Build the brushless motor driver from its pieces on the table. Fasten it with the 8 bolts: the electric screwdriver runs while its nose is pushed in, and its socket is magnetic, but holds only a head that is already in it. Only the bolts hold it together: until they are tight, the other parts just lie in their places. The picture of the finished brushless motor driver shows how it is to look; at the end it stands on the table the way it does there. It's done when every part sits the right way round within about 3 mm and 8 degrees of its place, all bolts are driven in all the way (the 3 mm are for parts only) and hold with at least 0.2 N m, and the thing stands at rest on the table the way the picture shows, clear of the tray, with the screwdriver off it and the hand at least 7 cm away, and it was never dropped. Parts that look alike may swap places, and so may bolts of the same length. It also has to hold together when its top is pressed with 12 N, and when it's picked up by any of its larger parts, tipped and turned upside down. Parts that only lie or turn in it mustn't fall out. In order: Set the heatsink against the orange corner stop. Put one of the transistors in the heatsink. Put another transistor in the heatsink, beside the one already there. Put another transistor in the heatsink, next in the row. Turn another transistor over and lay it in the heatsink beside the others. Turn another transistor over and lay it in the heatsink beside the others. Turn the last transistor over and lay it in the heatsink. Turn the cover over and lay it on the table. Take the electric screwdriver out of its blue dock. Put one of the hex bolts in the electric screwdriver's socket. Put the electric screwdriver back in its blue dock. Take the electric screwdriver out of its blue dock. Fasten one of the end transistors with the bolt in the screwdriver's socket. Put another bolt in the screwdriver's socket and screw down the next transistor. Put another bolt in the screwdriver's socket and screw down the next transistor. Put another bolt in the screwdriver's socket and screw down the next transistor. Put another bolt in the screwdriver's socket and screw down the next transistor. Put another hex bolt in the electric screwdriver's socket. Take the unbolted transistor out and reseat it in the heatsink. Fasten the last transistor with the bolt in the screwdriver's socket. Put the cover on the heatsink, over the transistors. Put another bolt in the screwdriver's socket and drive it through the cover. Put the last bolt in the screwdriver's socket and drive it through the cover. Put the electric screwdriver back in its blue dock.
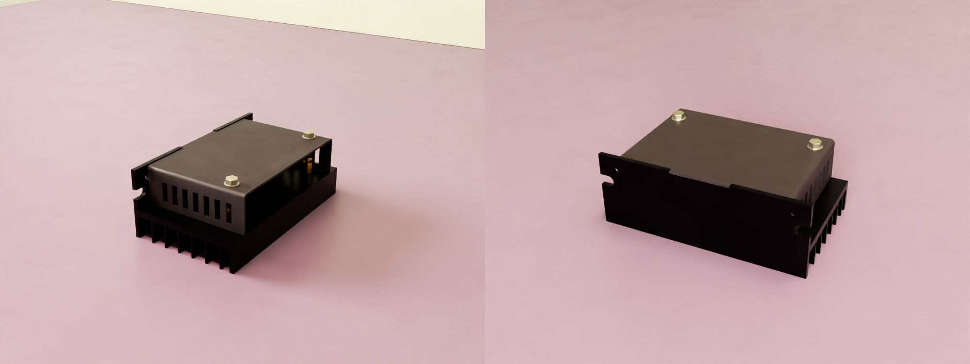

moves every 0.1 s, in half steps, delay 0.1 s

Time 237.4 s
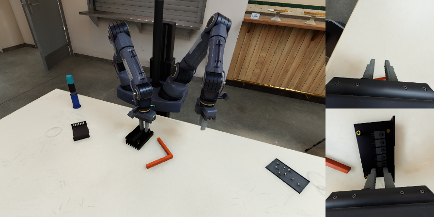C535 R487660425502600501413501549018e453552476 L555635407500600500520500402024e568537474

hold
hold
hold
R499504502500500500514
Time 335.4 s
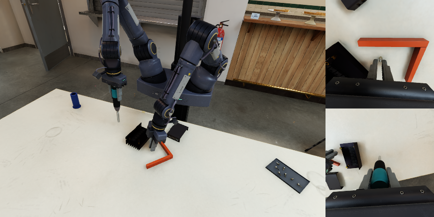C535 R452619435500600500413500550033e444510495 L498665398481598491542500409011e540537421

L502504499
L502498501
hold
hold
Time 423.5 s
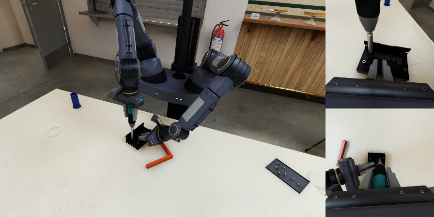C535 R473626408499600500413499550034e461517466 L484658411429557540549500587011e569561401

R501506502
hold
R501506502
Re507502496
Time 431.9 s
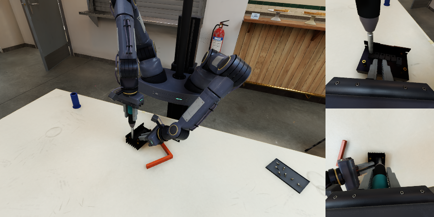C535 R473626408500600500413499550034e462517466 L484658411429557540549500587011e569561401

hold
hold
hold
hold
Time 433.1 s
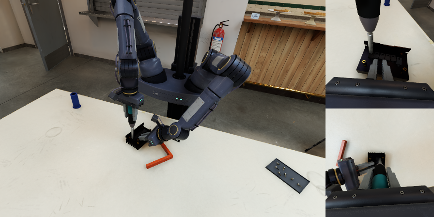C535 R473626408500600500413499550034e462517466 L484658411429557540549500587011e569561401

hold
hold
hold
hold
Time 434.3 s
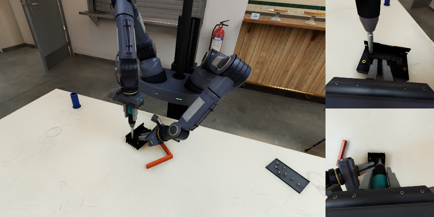C535 R473626408500600500413499550034e462517466 L484658411429557540549500587011e569561401

hold
hold
hold
hold
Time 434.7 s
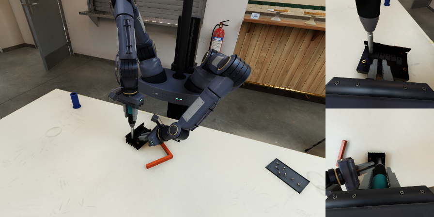C535 R473626408500600500413499550034e462517466 L484658411429557540549500587011e569561401

hold
hold
hold
hold
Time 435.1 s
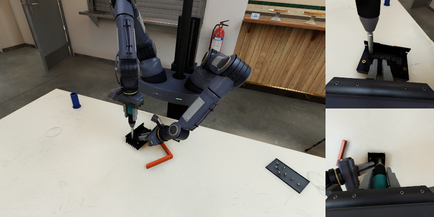C535 R473626408500600500413499550034e462517466 L484658411429557540549500587011e569561401

hold
hold
hold
hold
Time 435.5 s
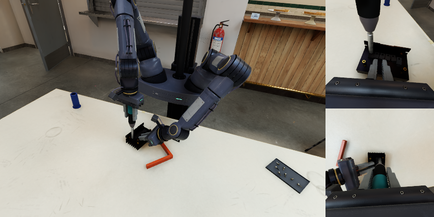C535 R473626408500600500413499550034e462517466 L484658411429557540549500587011e569561401

hold
hold
hold
hold
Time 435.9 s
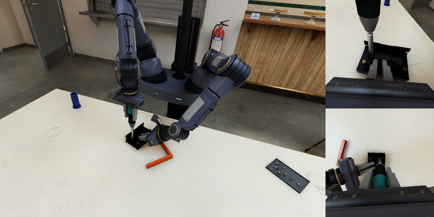C535 R473626408500600500413499550034e462517466 L484658411429557540549500587011e569561401

hold
hold
hold
hold
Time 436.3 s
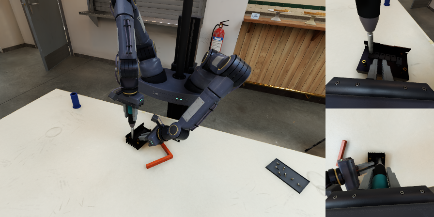C535 R473626408500600500413499550034e462517466 L484658411429557540549500587011e569561401

hold
hold
hold
hold
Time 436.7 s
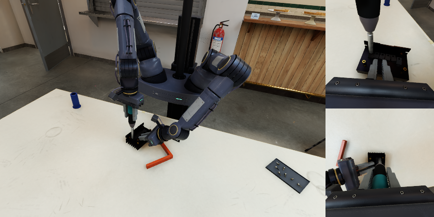C535 R473626408500600500413499550034e462517466 L484658411429557540549500587011e569561401

hold
hold
hold
hold
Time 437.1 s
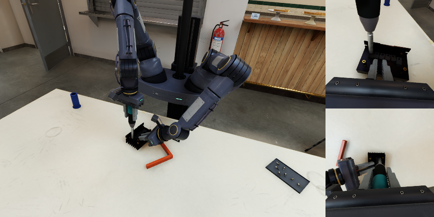C535 R473626408500600500413499550034e462517466 L484658411429557540549500587011e569561401

hold
hold
hold
hold
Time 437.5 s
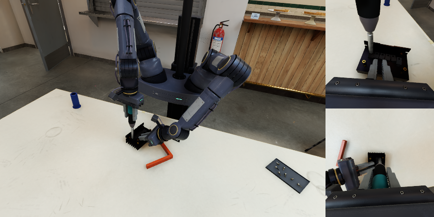C535 R473626408500600500413499550034e462517466 L484658411429557540549500587011e569561401

hold
hold
hold
hold
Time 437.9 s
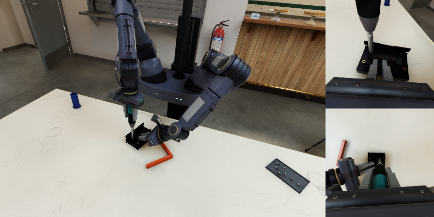C535 R473626408500600500413499550034e462517466 L484658411429557540549500587011e569561401

hold
hold
hold
hold
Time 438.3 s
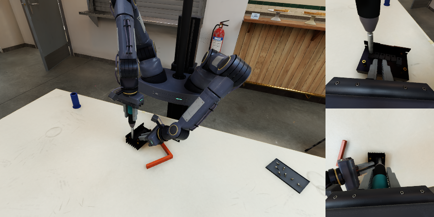C535 R473626408500600500413499550034e462517466 L484658411429557540549500587011e569561401

hold
hold
hold
hold
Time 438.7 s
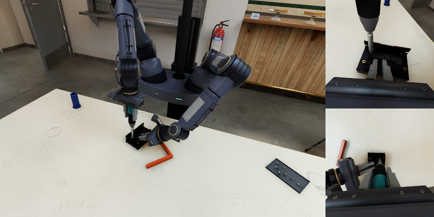C535 R473626408500600500413499550034e462517466 L484658411429557540549500587011e569561401

hold
hold
hold
hold
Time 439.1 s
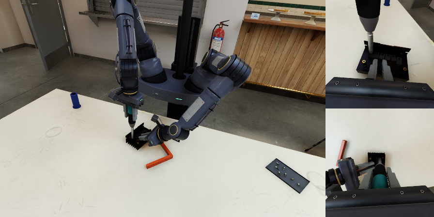C535 R473626408500600500413499550034e462517466 L484658411429557540549500587011e569561401

hold
hold
hold
hold
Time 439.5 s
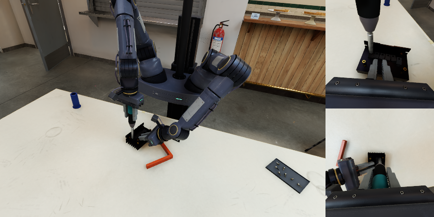C535 R473626408500600500413499550034e462517466 L484658411429557540549500587011e569561401

hold
hold
hold
hold
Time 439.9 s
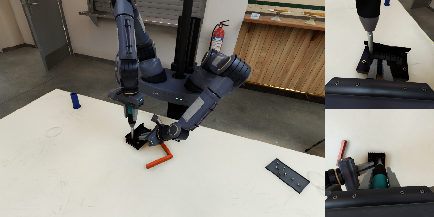C535 R473626408500600500413499550034e462517466 L484658411429557540549500587011e569561401

hold
hold
hold
hold
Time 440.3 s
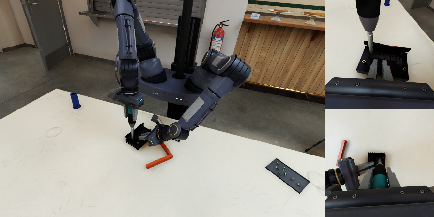C535 R473626408500600500413499550034e462517466 L484658411429557540549500587011e569561401

hold
hold
hold
hold
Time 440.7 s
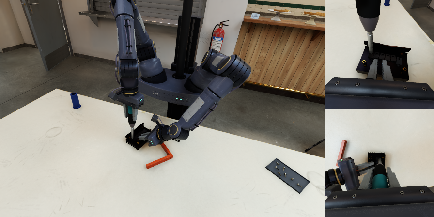C535 R473626408500600500413499550034e462517466 L484658411429557540549500587011e569561401

hold
hold
hold
hold
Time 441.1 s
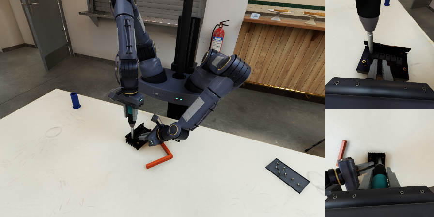C535 R473626408500600500413499550034e462517466 L484658411429557540549500587011e569561401

hold
hold
hold
hold
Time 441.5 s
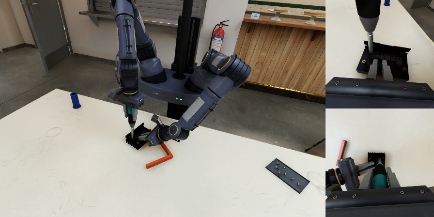C535 R473626408500600500413499550034e462517466 L484658411429557540549500587011e569561401

hold
hold
hold
hold
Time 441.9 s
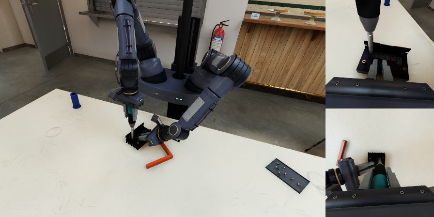C535 R473626408500600500413499550034e462517466 L484658411429557540549500587011e569561401

hold
hold
hold
hold
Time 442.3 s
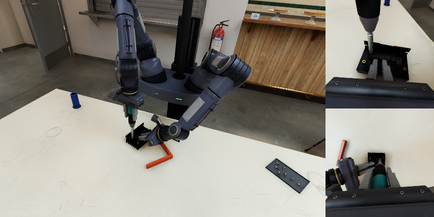C535 R473626408500600500413499550034e462517466 L484658411429557540549500587011e569561401

hold
hold
hold
hold
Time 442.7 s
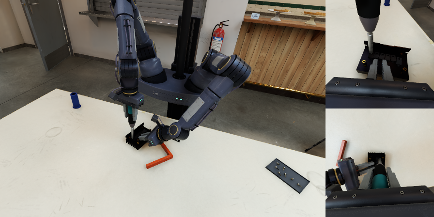C535 R473626408500600500413499550034e462517466 L484658411429557540549500587011e569561401

hold
hold
hold
hold
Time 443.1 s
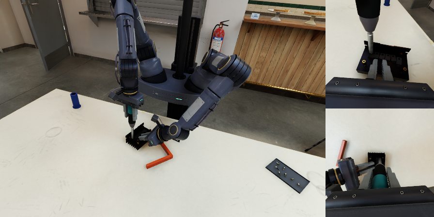C535 R473626408500600500413499550034e462517466 L484658411429557540549500587011e569561401

hold
hold
hold
hold
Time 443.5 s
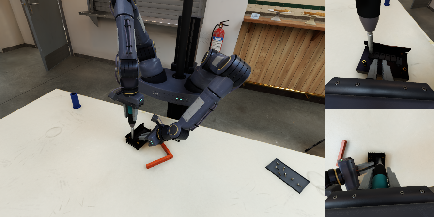C535 R473626408500600500413499550034e462517466 L484658411429557540549500587011e569561401

hold
hold
hold
hold
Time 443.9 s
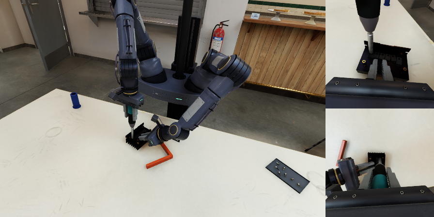C535 R473626408500600500413499550034e462517466 L484658411429557540549500587011e569561401

hold
hold
hold
hold
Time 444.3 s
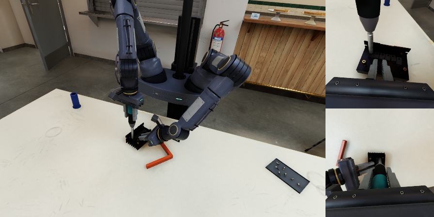C535 R473626408500600500413499550034e462517466 L484658411429557540549500587011e569561401

hold
hold
hold
hold
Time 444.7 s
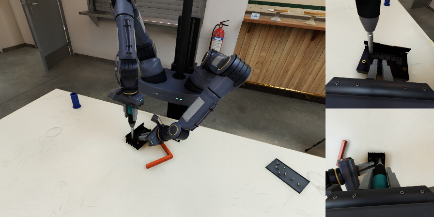C535 R473626408500600500413499550034e462517466 L484658411429557540549500587011e569561401

hold
hold
hold
hold
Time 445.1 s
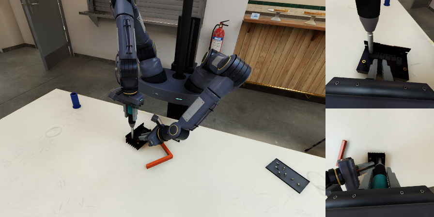C535 R473626408500600500413499550034e462517466 L484658411429557540549500587011e569561401

hold
hold
hold
hold
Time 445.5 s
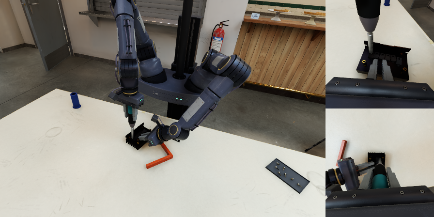C535 R473626408500600500413499550034e462517466 L484658411429557540549500587011e569561401

hold
hold
hold
hold
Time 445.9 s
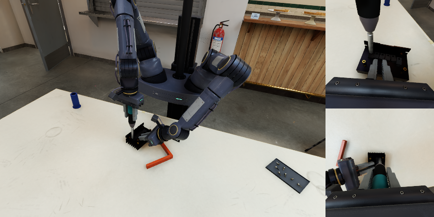C535 R473626408500600500413499550034e462517466 L484658411429557540549500587011e569561401

hold
hold
R502504501
R502502501
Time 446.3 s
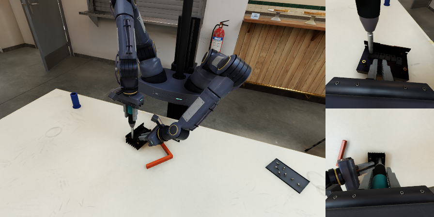C535 R473626408500600500413499550034e462517466 L484658411429557540549500587011e569561401

R502500501
R500498500
R500498500
R501496502
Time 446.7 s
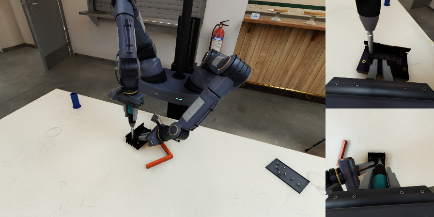C535 R474626408499600500413499550034e462516467 L484658411429557540549500587011e569561401

hold
R501496502
hold
hold
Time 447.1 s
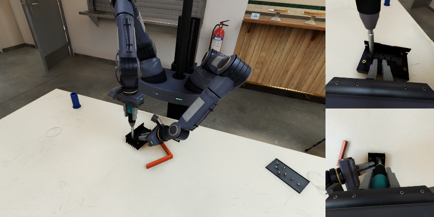C535 R473625408499600500413500550033e462516467 L484658411428557540549500587011e569561401

hold
R503498503
hold
hold
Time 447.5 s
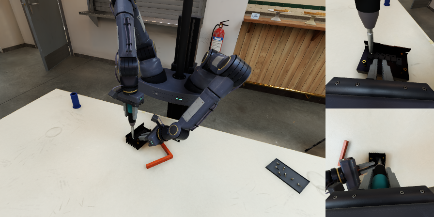C535 R474625408500600499413500550033e462516468 L484658411428557540549500587011e569561401

hold
hold
hold
hold
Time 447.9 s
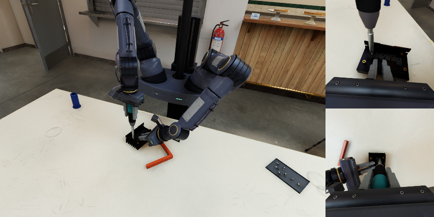C535 R474625408500600499413500550033e462516468 L484658411429557540549500587011e569561401

hold
hold
hold
hold
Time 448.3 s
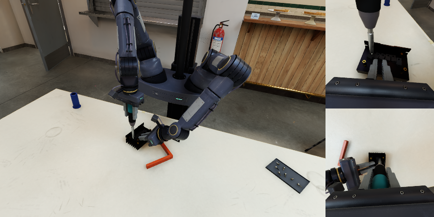C535 R474625408500600499413500550033e462516468 L484658411428557540549500587011e569561401

hold
hold
hold
hold
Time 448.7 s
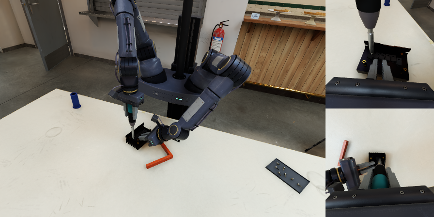C535 R474625408500600499413500550033e462516468 L484658411428557540549500587011e569561401

hold
hold
hold
hold
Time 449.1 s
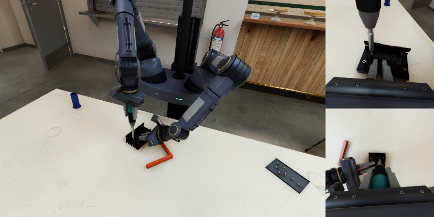C535 R474625408500600499413500550033e462516468 L484658411428557540549500587011e569561401

hold
hold
hold
hold
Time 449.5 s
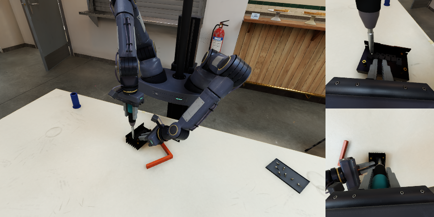C535 R474625408500600499413500550033e462516468 L484658411428557540549500587011e569561401

hold
hold
hold
hold
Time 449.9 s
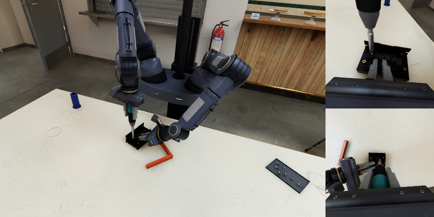C535 R474625408500600499413500550033e462516468 L484658411428557540549500587011e569561401

hold
hold
hold
hold
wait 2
